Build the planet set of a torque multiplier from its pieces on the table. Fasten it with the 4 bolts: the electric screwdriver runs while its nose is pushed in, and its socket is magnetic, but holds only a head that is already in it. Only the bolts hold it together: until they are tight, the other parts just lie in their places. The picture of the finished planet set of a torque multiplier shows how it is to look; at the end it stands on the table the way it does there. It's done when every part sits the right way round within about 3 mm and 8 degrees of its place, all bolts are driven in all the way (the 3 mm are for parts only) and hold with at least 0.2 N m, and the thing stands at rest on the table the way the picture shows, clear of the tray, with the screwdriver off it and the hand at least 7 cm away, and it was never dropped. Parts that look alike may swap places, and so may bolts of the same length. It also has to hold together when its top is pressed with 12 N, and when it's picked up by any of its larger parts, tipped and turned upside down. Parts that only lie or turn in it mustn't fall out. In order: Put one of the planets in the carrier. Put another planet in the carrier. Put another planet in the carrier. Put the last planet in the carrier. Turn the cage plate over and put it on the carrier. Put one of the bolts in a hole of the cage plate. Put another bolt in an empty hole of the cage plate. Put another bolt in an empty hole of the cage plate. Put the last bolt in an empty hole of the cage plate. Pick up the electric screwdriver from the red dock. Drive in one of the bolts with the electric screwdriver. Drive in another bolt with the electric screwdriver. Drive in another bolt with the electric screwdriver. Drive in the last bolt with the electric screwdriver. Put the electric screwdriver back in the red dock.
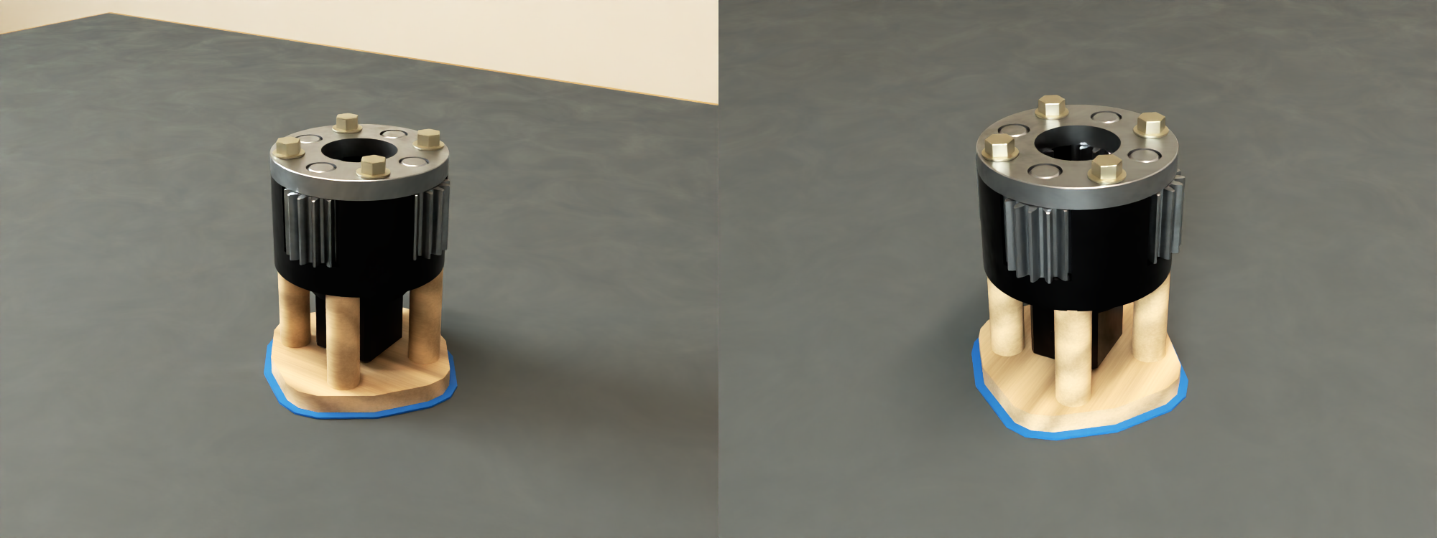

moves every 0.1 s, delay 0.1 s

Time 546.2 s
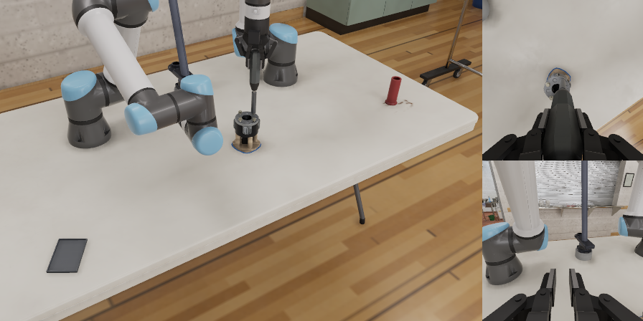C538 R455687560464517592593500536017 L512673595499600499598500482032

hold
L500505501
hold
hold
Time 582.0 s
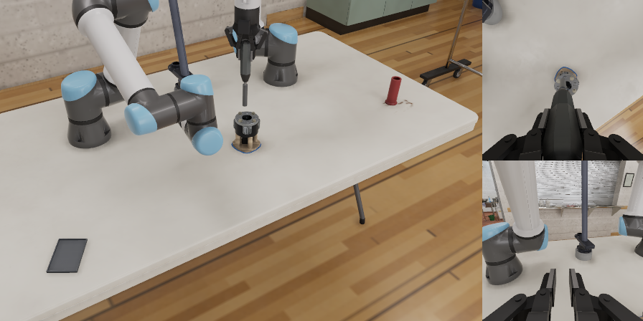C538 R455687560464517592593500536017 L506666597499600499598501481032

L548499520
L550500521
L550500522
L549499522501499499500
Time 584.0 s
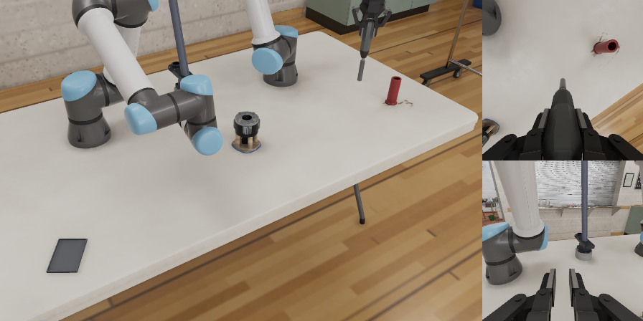C538 R455687560464517592593500536017 L616667649500600499599500485032

L551500522500499500500
L551500521
L551500522
L548501521
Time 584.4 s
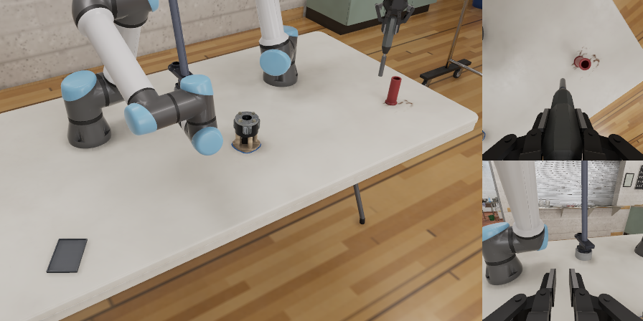C538 R455687560464517592593500536017 L638668659500600499599500486032

L541502518
L532503513
L518506507
L507508502
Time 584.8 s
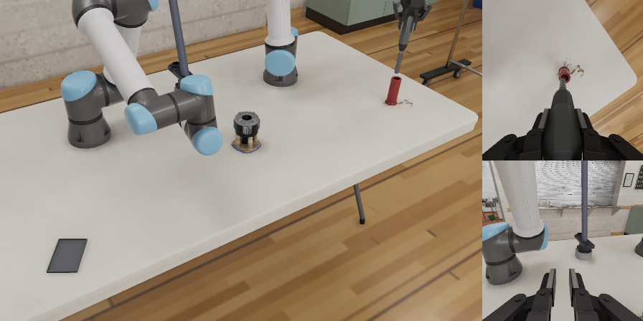C538 R455687560464517592593500536017 L651670666500600499599500486032

L501504500
hold
L500499500
hold
hold
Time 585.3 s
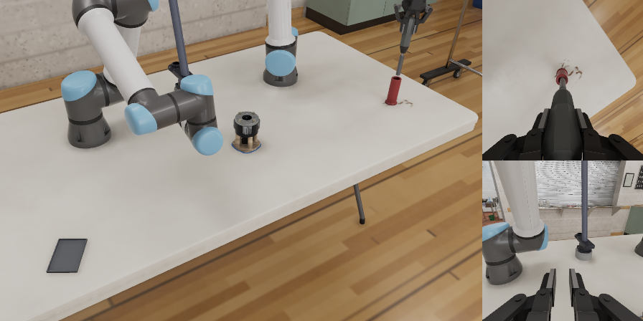C538 R455687560464517592593500536017 L652671666500600499599500486032

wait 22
L499503499
L499508499
L499517499
L499525500
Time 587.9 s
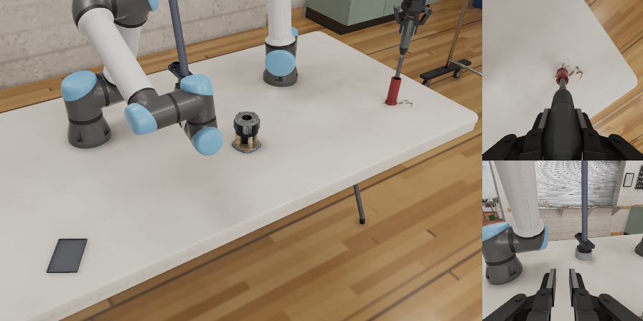C538 R455687560464517592593500536017 L652674665500600499599500486032

L499533500
L499534500
L499532500
L499526500
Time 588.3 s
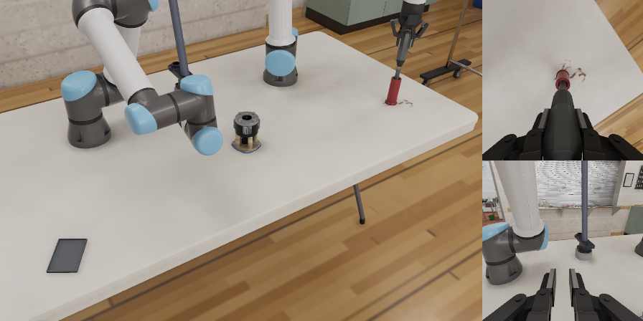C538 R455687560464517592593500536017 L651689665500600499599500486032

L500519500
L500513499
L500506499
L499502500
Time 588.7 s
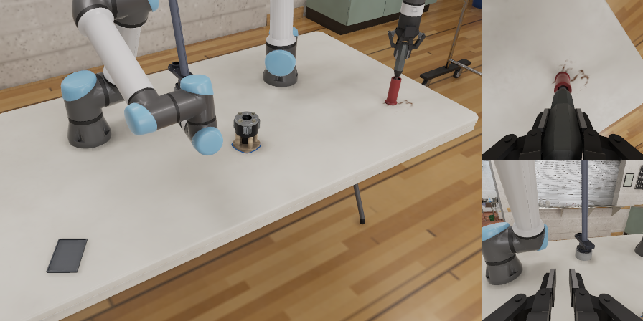C538 R455687560464517592593500536017 L651697665500600499599500486032

hold
hold
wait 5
L501501500
L501503500
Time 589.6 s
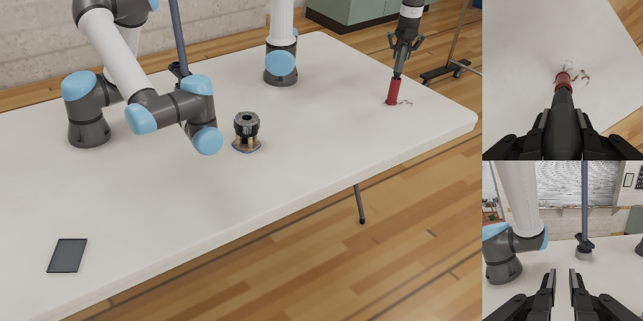C538 R455687560464517592593500536017 L651697665500600499599499486032

L500504500
L500504500
L500504500
L500504501
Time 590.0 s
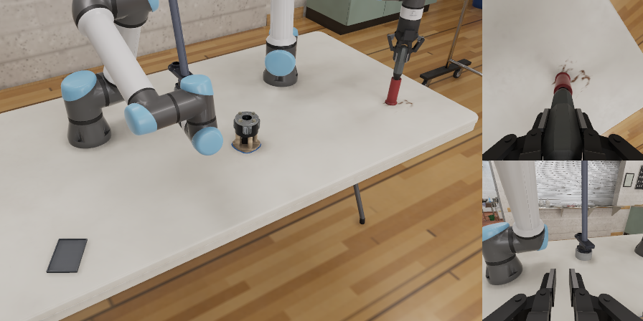C538 R455687560464517592593500536017 L651700665500600499599500486032

L500504501
L500503500
L500503500
hold
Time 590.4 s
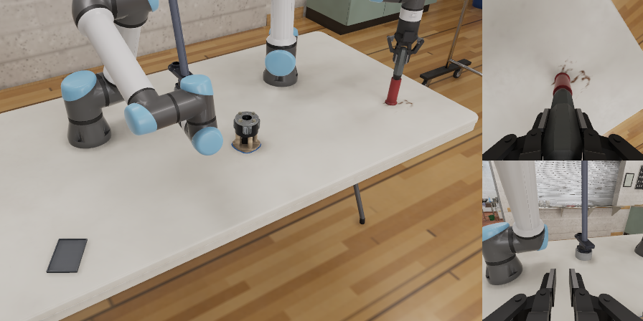C538 R455687560464517592593500536017 L651701665500600499599499486032

L500499500
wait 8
L500500500500500500528
hold
hold
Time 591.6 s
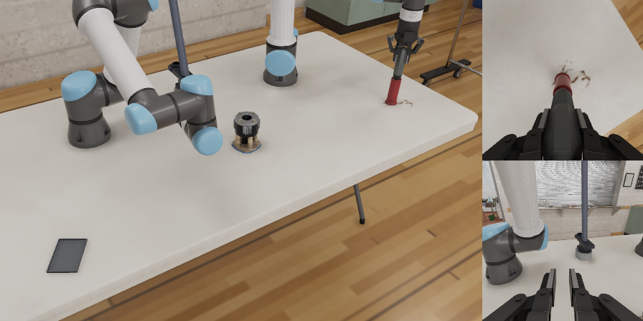C538 R455687560464517592593500536017 L651701665500600499599499486046

hold
hold
hold
L499499501
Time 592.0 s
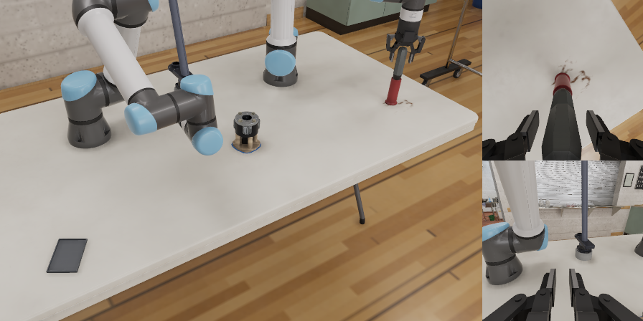C538 R455687560464517592593500536017 L651701665500600499599499486060

L500495500
L500489500
L500481500
L500472500
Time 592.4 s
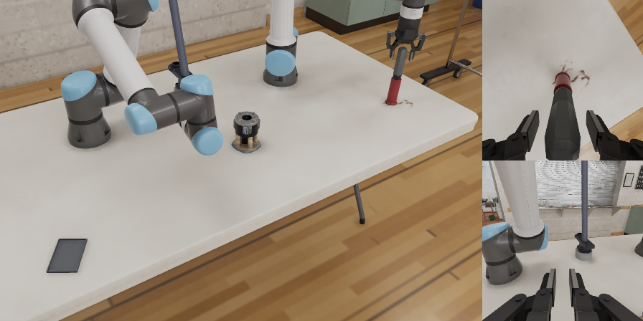C538 R455687560464517592593500536017 L651696665501600499599499486060

L500465500
L500462500
L500465500
L501471500
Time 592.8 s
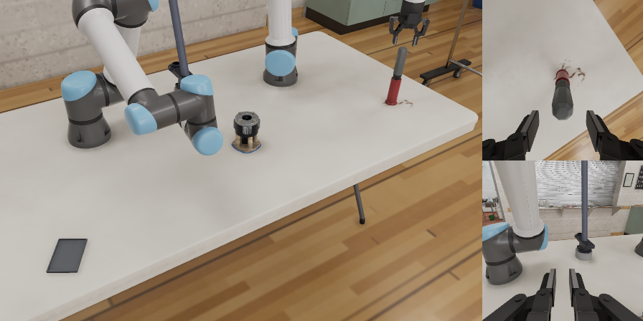C538 R455687560464517592593500536017 L651680665501600499599499486060

L501480500
L500488500
L500495500
hold
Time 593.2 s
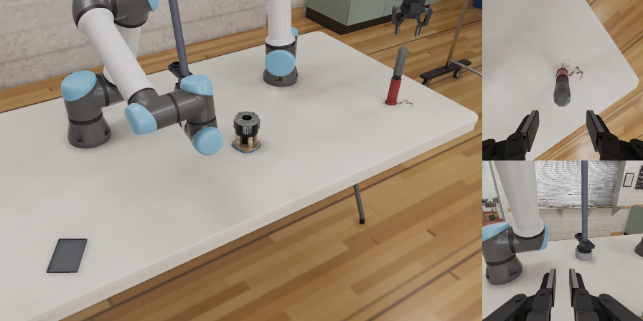C538 R455687560464517592593500536017 L651674665501600499599499486060

hold
hold
hold
hold
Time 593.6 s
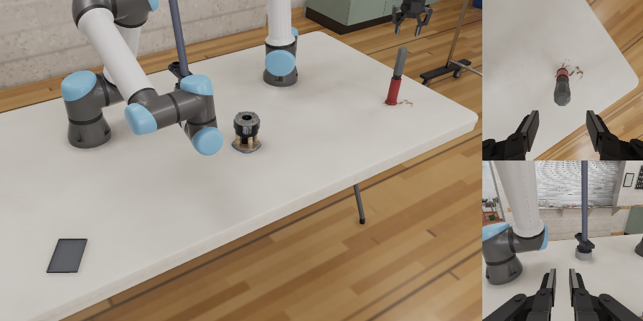C538 R455687560464517592593500536017 L651674665500600499599499486060

hold
hold
hold
hold
